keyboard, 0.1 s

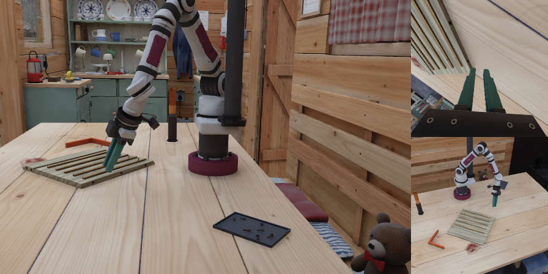R -262 311 1000, -42 89 20, 43 38 -81, 16. Camera 1149, 1 22 98, 100 -2 0

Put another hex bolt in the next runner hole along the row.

> d5 f1 s10 i1 q7
